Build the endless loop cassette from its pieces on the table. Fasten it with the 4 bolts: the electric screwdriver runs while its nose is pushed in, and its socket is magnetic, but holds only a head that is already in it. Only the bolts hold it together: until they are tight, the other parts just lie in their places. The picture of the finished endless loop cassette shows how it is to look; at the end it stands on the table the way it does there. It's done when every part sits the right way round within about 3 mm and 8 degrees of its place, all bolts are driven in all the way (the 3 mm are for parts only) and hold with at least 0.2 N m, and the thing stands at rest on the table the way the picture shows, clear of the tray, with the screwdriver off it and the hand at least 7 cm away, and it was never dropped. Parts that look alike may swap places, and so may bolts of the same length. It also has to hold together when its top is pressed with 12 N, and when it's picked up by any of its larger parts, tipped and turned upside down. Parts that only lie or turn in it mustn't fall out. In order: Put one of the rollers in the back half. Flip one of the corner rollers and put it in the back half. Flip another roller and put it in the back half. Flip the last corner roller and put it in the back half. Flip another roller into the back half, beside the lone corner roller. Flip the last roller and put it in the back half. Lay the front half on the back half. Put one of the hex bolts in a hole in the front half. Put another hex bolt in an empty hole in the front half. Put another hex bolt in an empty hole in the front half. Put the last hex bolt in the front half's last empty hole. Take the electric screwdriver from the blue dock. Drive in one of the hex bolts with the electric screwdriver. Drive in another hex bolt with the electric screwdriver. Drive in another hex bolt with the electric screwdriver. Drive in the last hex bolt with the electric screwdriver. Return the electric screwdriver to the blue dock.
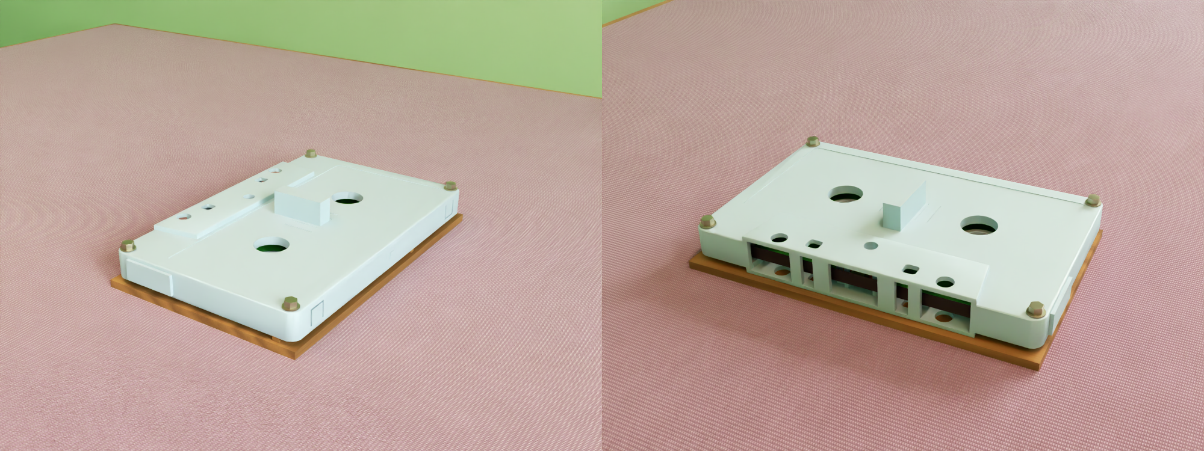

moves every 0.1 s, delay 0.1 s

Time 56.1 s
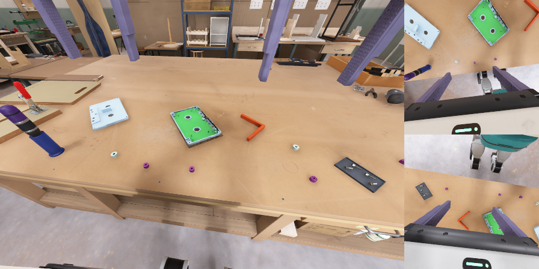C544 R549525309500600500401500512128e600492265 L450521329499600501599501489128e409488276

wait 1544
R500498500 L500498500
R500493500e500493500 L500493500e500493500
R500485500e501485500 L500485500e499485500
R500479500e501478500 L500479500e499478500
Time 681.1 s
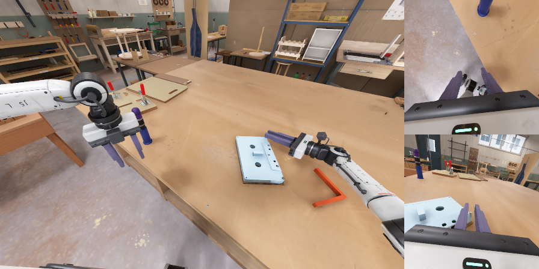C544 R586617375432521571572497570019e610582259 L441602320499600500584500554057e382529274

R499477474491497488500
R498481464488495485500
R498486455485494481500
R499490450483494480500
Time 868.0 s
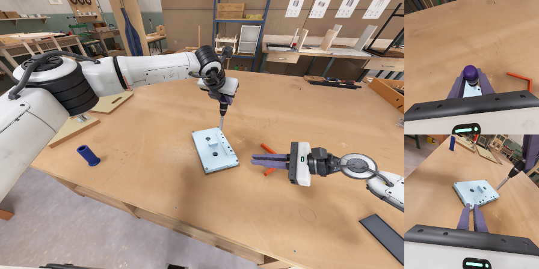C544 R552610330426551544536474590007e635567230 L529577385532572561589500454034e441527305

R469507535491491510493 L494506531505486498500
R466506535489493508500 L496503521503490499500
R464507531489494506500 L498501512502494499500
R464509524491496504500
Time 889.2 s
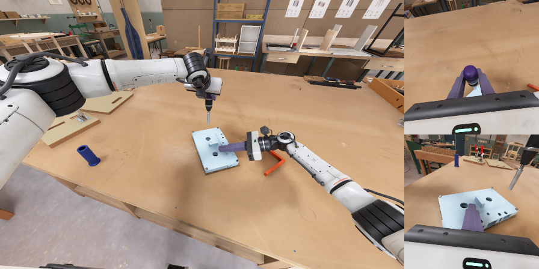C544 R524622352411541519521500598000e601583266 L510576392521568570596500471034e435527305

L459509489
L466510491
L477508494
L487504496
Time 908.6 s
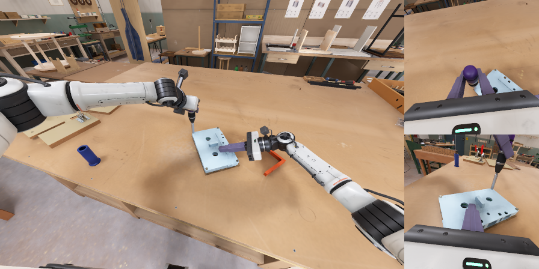C544 R524622352411541519521500598000e601583267 L492590387521567571596500471034e414533301

hold
hold
hold
hold
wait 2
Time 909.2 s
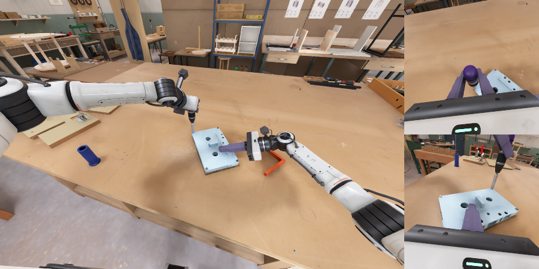C544 R524622352411541519521500598000e601583267 L492590387521567571596500471034e414533301

hold
hold
hold
hold
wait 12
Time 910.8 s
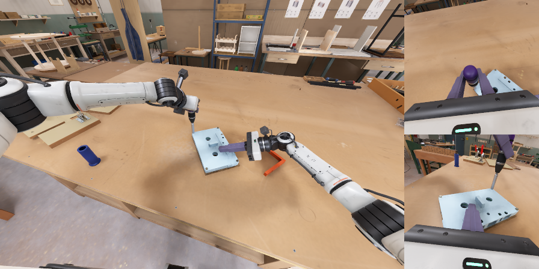C544 R524622352411541519521500598000e601583267 L492590387521567571596500471034e414533301

hold
hold
hold
hold
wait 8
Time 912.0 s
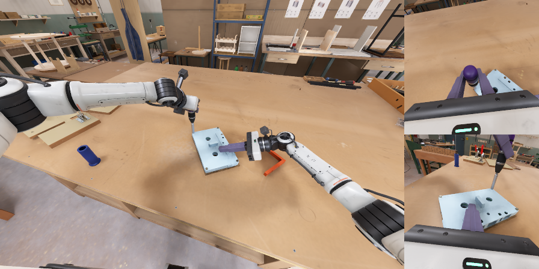C544 R524622352411541519521500598000e601583267 L492590387521567571596500471034e414533301

hold
hold
hold
hold
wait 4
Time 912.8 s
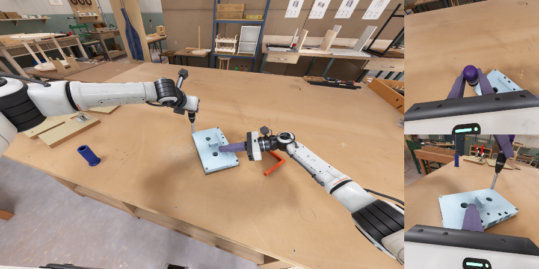C544 R524622352411541519521500598000e601583267 L492590387521567571596500471034e414533301

hold
hold
hold
hold
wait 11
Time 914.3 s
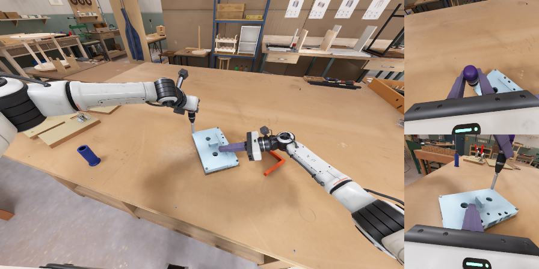C544 R524622352411541519521500598000e601583267 L492590387521567571596500471034e414533301

hold
hold
hold
hold
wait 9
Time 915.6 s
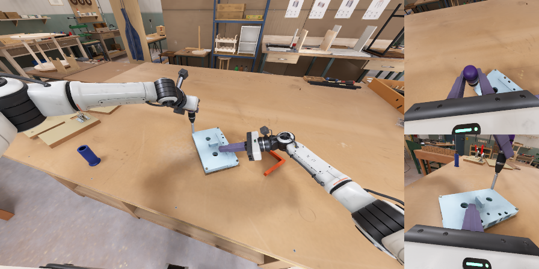C544 R524622352411541519521500598000e601583267 L492590387521567571596500471034e414533301

hold
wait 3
L499510500
L499503500
L496492498498498500500e499490499
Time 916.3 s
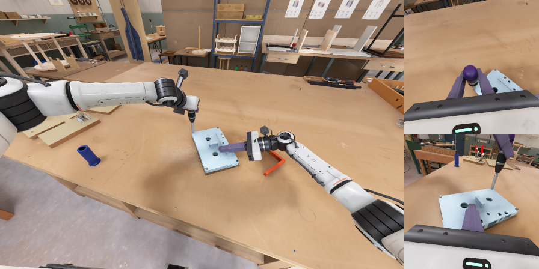C544 R524622352411541519521500598000e601583267 L492590387521567571596500471034e414533300

L486479495498495501500
R501503499 L475466492499492501500
R501497498 L466463489499489501500
R506490498500500498500 L461466488500487501500
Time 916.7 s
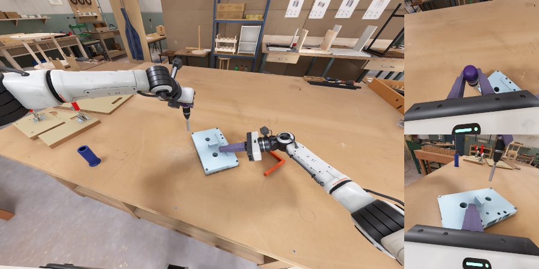C544 R524622352411542519521500598000e601583266 L482579383512568572598501482034e409526297

R520483495500500497500 L459466487500487501500
R533481488499500495514 L459466486500486501500
R539482481498499490507 L458466486500486501500
R539485475497498485510 L458467485499486501500
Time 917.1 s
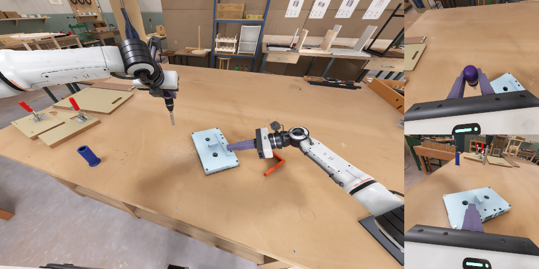C544 R536615347416550518521500598000e612577261 L464564377497568573600502503034e401520290

R535486471497499483500 L456469484499485501500
R531487470497498483515 L454473483500484501500
R529488472496498483500 L451478482501483501500e484491482
R528490472496498482505e518474491 L448484482500483501500
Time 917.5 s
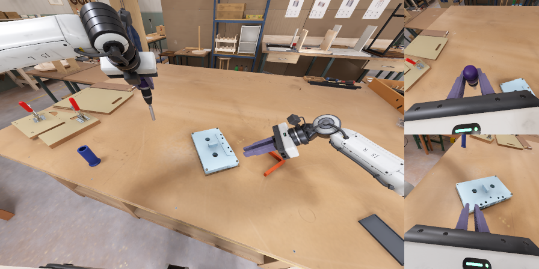C544 R551609335431571515519498598015e625566254 L444553369480568570597503525034e394515283

R529491472496498482500 L448490481500482500500
R530492472496498482505 L449495481500482500500
R531493472496498483500 L448501482500482500500
R531493473496498483505 L447504483500482500500
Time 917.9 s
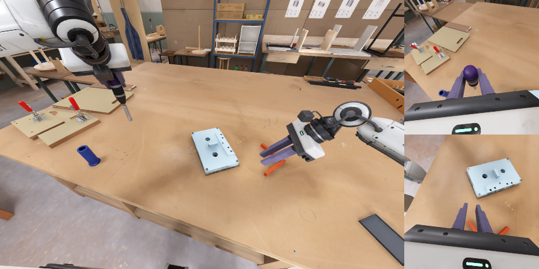C544 R564605322453588510517498599025e631556250 L422551361462569562587502550034e387517276

R530494474496498482500 L449506481501482500500
R530496473496498482505 L451509480501483500500
R531496472496498482500 L451513480500483500500
R531496473496498483504 L452515480500483500500
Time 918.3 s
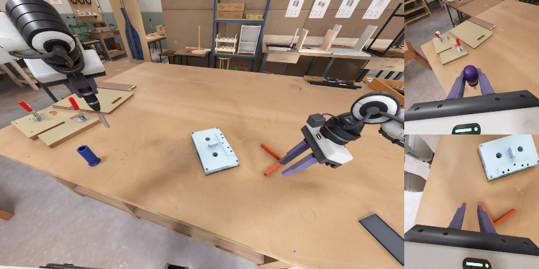C544 R578603311478597504514499599035e634550246 L400555352448568551571501571034e380522269

R528496475496498484500 L453517481501484500500
R524497479497498486500 L455517483501485500500
R516498485498499490500 L458516484501485500500
R509499492498500494500 L464515486500487500500
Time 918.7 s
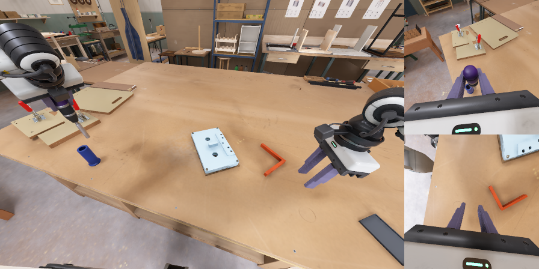C544 R588601302497600501512499599039e636548243 L382562345438568540555500584034e376526263

R504500497 L475511490500491500500
R501500499500500499504 L486506494500495500500
L494502497
hold
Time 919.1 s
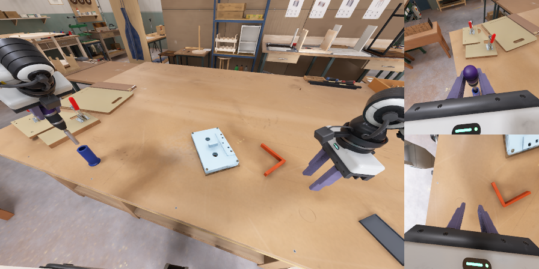C544 R589601301501600500512500599039e636547243 L372566341434568532544500590034e373530259

hold
R500500500499499501497
hold
R500500500500500500500
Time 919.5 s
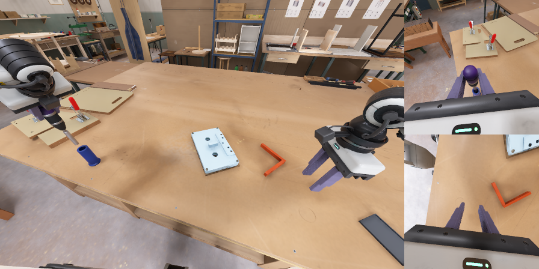C544 R589601301500600499511501599043e636547243 L372566341434568532544500590034e373530259

R500500500501500500507
R500501500500500500500
hold
hold
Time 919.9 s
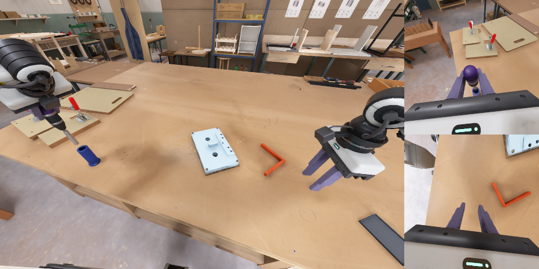C544 R589601301500600500511500599040e636547243 L372566341434568532544500590034e373530259

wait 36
L501499499
L503505499
L505513498500500499500
L504516499
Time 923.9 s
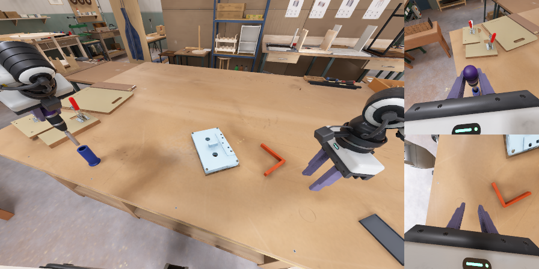C544 R589601301500600500511500599040e636547243 L373568341434568532544500590034e373530259

L502516499
L500516499
L500516499
L500520499e500500499
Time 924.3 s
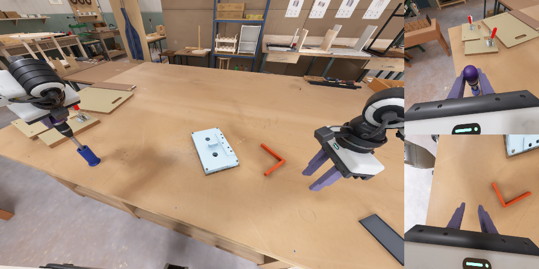C544 R589601301500600499511500599040e636547243 L374577341435569533544500590034e373532258

L500525499
L501526499
R500499500 L502526499
L502520500
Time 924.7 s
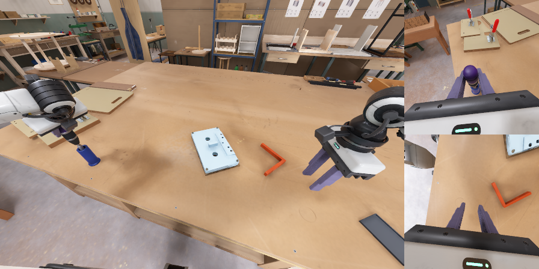C544 R589601301500600499511500599040e636547243 L374587340435568532544500590034e373532258

L501514500
L501509500
L500507500
L500504500
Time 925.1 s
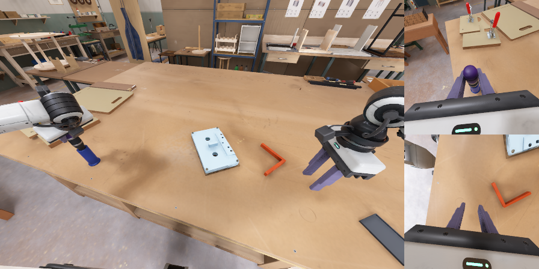C544 R589601301500600500511500599040e636547243 L374593341435569533545500590034e373534260

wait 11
L500503500500500500524
hold
hold
hold
